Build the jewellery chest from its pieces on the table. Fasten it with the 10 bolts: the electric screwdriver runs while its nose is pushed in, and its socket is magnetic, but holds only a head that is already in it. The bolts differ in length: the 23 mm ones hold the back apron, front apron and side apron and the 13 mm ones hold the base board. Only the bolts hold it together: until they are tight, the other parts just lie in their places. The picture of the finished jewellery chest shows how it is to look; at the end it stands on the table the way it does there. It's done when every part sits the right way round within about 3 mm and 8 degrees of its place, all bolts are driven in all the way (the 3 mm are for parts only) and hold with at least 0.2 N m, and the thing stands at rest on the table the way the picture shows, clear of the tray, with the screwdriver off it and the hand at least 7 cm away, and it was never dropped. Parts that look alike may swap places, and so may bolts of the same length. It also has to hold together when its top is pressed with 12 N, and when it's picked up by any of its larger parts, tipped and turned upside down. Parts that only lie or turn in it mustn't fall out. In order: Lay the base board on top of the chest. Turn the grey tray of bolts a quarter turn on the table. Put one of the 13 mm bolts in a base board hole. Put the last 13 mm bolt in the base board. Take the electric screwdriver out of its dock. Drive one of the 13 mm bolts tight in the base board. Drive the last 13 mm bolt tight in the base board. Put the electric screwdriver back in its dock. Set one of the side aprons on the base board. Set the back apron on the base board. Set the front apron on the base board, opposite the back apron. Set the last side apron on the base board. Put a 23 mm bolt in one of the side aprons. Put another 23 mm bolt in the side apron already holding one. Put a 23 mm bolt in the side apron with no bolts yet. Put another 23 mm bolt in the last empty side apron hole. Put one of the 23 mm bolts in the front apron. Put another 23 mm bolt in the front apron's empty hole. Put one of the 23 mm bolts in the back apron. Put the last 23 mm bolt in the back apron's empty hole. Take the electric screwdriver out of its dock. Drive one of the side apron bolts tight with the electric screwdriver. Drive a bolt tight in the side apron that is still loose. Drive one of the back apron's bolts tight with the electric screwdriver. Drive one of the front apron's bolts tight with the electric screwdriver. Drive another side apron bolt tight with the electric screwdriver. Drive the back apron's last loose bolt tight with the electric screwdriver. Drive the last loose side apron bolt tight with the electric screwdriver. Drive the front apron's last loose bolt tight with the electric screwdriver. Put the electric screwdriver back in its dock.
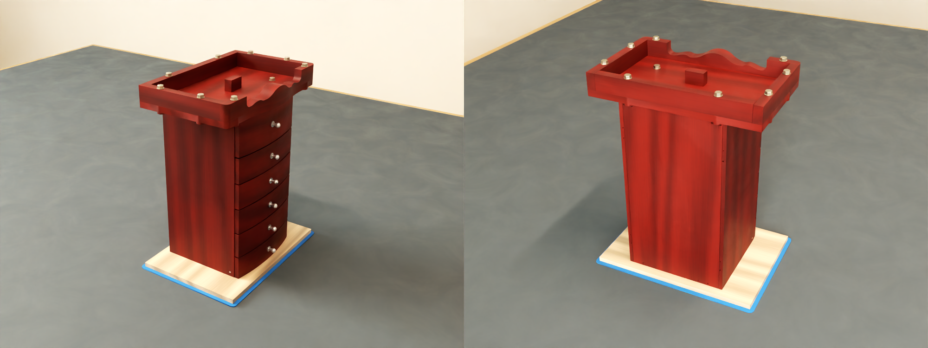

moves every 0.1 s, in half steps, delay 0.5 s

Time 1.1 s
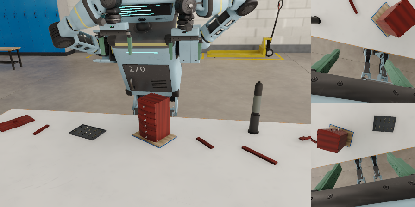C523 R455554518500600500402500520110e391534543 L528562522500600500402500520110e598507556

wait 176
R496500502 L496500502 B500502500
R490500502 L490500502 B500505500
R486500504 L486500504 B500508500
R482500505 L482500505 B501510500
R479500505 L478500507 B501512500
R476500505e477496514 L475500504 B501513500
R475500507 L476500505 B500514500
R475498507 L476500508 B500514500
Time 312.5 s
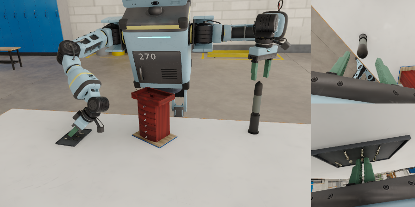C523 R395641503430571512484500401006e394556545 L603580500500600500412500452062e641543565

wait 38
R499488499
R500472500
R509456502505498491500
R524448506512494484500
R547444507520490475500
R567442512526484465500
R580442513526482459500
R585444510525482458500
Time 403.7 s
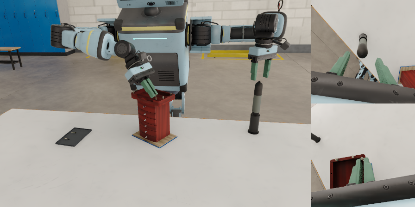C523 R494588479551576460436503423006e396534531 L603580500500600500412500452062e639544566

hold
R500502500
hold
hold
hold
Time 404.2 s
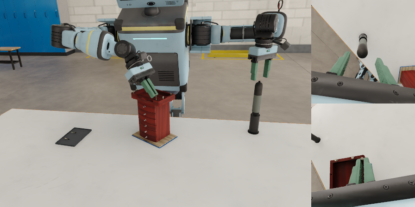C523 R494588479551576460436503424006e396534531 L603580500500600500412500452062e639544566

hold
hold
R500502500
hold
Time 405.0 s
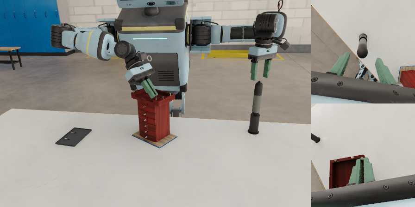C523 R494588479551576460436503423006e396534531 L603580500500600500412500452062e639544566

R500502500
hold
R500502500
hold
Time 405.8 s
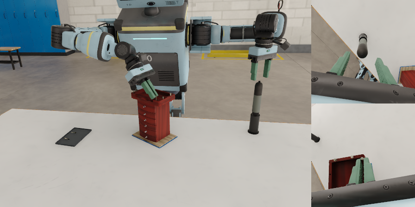C523 R494589479551576460436503423006e396535531 L603580500500600500412500452062e639544566

hold
hold
hold
hold
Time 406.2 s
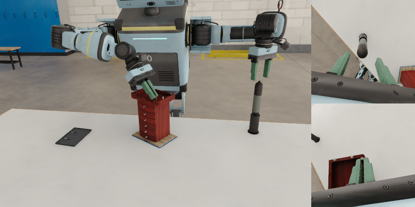C523 R494589479551576460436503423006e396535531 L603580500500600500412500452062e639544566

hold
hold
R499500499
R499500499500500500515
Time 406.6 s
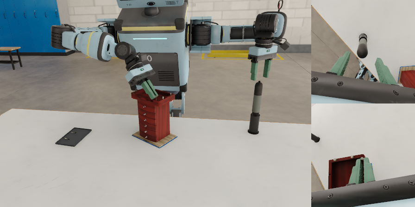C523 R494589479551576460436503423006e396535531 L603580500500600500412500452062e639544566

R499500499500500500509
R500500500
hold
R500494500
R499480501e500480503
R497468503
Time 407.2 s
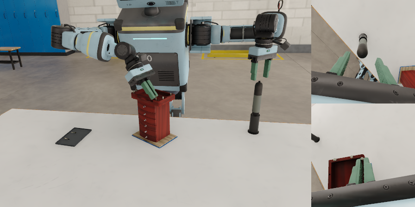C523 R494589479551576460436503423006e396535531 L603580500500600500412500452062e639544566

R494462503
R489464503501504499500
R479476505507508495500
R465490506512514489500
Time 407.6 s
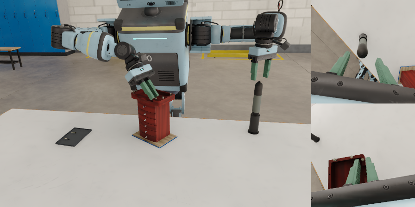C523 R494589479551576460436503423015e396535531 L603580500500600500412500452062e639544566

R451500507519524485500
R441510509525532482504
R435518512529534477500
R431524513531536477497
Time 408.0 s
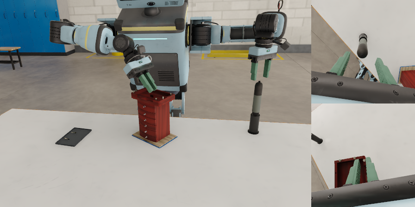C523 R493581480551576460435504424015e395530532 L603580500500600500412500452062e639544566

R430528515531538477500e447522544
R431532513531538477500
R433532512533538478500
R431532511533538478500
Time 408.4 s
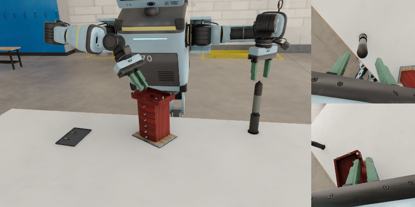C523 R483581481552576461424520438019e386532537 L603580500500600500412500452062e639544566

R430530509533538478500
R428534511533536478505
R431538511532536480500e468518544
R431538511533536481500
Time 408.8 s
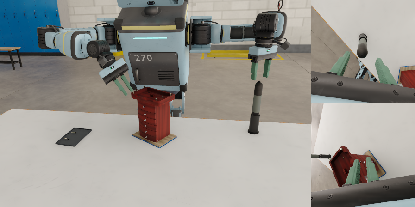C523 R467587484555575464417546470016e373538547 L603580500500600500412499452062e639543566

R433534512534536480500
R433532512534538480500
R431536513536538481500
R433536512536536481503
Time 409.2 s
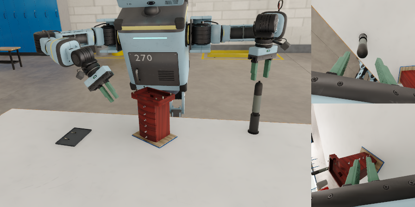C523 R452594487558575467423563508021e364544558 L603580500500600500412500452062e639543566

R437536510534536483500e489508530
R437536510534536483496
R435536512534536483500
R434538513536536481500
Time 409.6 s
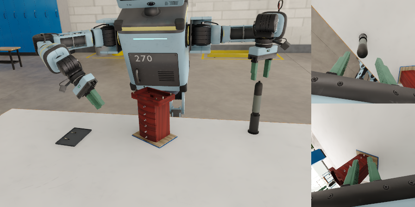C523 R436602489560574470441567545021e359548567 L603580500500600500412500452062e639544566

R435534512536536484500
R438536512536536484500
R437536510536536484500
R437536508536534484505
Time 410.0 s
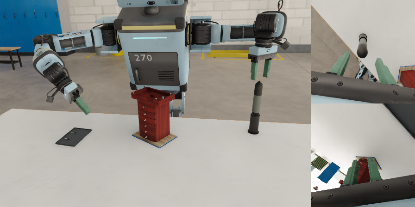C523 R422610492562573472467557575020e356550575 L603580500500600500412499452062e639543566

R441538506536534484500e501506496
R449542505533530487500
R465542503525524490497
R479538503515516495500
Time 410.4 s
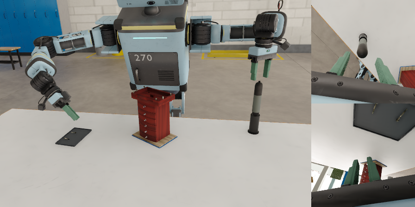C523 R408618495565572475497535594020e354553579 L603580500500600500412500452062e639543566

R490536502507506498500
R499526501
R501512501
R500502500
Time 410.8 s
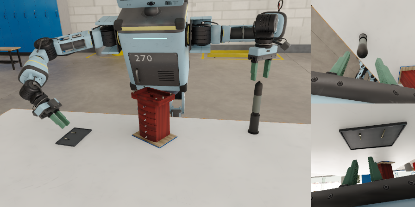C523 R395627496567570478524508597025e355556579 L603580500500600500412500452062e639544566

hold
hold
hold
hold
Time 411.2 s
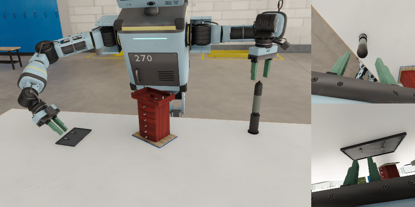C523 R392634497568570478531500595022e356559577 L603580500500600500412500452062e639543566

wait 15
R501506499500500500493
R503520497
R504528496500500500495
R503522497
R500512500
R499508501
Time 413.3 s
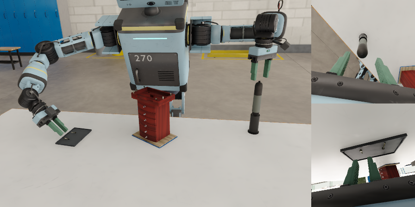C523 R392634497568570478531500595022e356559577 L603580500500600500412500452062e639543566

R501508501
R503506500
R500504500
R500502500
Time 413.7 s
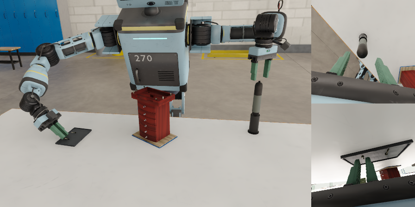C523 R392639496568570478531500595013e357562575 L603580500500600500412500452062e639543566

hold
R500502500500500500487
hold
hold
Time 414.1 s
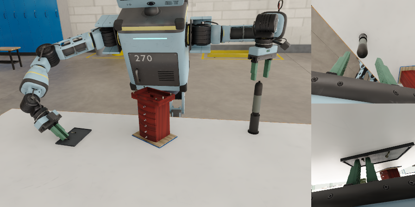C523 R393641496568570478531500595013e357563575 L603580500500600500412500452062e639543566

hold
hold
hold
hold
hold
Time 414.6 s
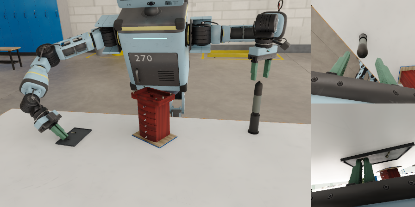C523 R393641496568570478531500595006e357563575 L603580500500600500412500452062e639543566

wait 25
Re500510506
hold
Re502518510
Re502522513
R501498501
R501488501
R503472500501502501500
R509458502507502504500
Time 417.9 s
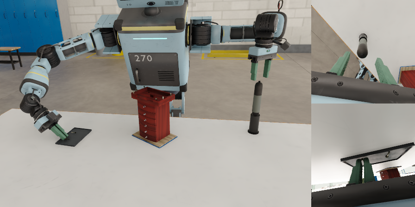C523 R393641496568570478531500595006e357564575 L603580500500600500412500452062e639544566

R520452505513504506500
R536444505521506513500
R550438507528508517500
R560436508531510520500
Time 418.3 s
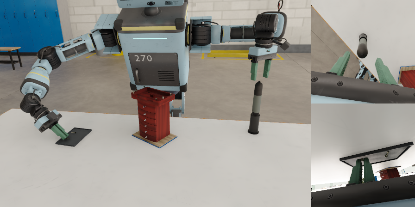C523 R393640496568570478531500595006e357566577 L603580500500600500412500452062e639543566

R566436508529512521500
R568436508529514521500
R570438509529514521500
R570440509528514523500
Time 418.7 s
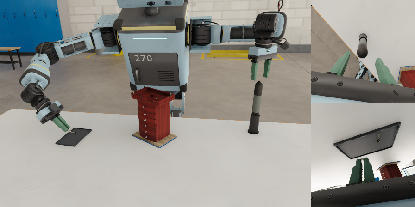C523 R397629497563576483535493594006e355559578 L603580500500600500412500452062e639543566

R573444512528514523500
R576446514528516523500
R579446514527516524500
R578450511525514526500
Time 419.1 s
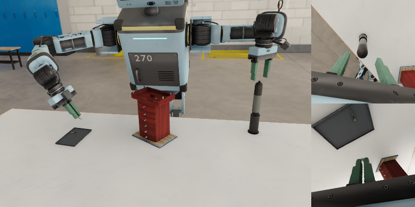C523 R412615499549587496545479587006e357550571 L603580500500600500412500452062e639543566

R578452511524514527500
R580452513524516527500e580452432
R584454514524516527500
R586458513521514527500e599450441
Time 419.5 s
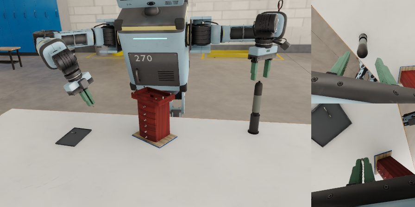C523 R428602502533594511559471575006e364542558 L603580500500600500412500452062e639543566

R584464514521514527500 Le499508499
R584464514520514529500e608466455
R584474517519514530500 Le500506500
R588470512516514530500
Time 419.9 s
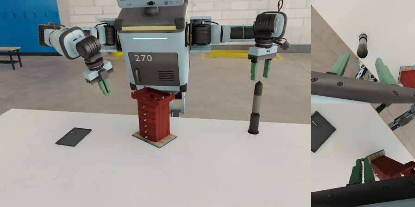C523 R445591505515595526573471562006e380532542 L603580500500600500412500452062e639543566

R586486515519514530500e623496474
R581486511516512530500
R571504510516510528500
R557520508511508521500
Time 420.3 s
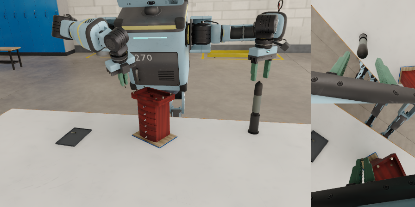C523 R464583508498591541585479549006e402524530 L603581500500600500412500452062e639543566

R540524506505504512500e555534496
R519528503502502507500
R504526501
R500514500
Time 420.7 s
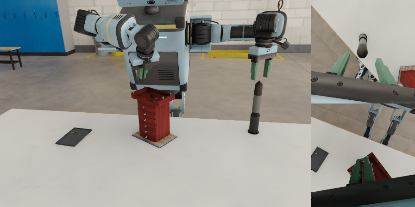C523 R483577511482583553592495538006e429521525 L603580500500600500412500452062e639542566

hold
hold
hold
hold
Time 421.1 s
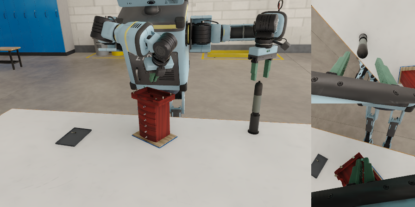C523 R492582512475577559594504535006e443528524 L603580500500600500412500452062e639542566

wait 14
R500506500
R500510503
R500512503
R500510500
R500508500
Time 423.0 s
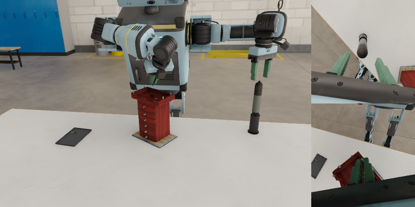C523 R492584512475577558594504534006e443529524 L603580500500600500412500452062e639542566

R500506500
R500506500
R500504500
hold
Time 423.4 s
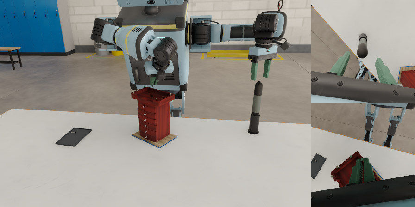C523 R492586513475577558594504534006e443530524 L603580500500600500412500452062e639542566

hold
R503502500
R501502499
hold
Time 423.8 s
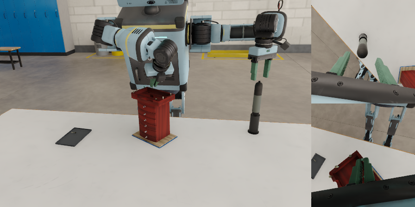C523 R492588513475577558594504534006e443531523 L603580500500600500412500452062e639542566

R500500497
R501500499
hold
R501500499
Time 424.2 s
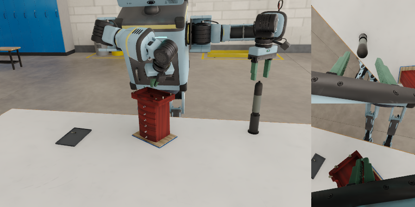C523 R493588513475577558594504535006e443531523 L603580500500600500412500452062e639542566

hold
hold
R501502499
hold
